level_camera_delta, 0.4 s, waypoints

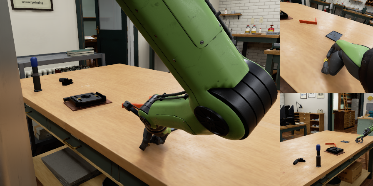R 23 390 690, -31 93 21, 55 0 83, 9, tips 18 29 105, 18 64 107, 6 44 72, -10 41 64. Base. Camera 389, 0 29 96, 100 1 0

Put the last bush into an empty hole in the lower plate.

R500500500500500500495t500503500i500497499m500500496r500500496 B499500500
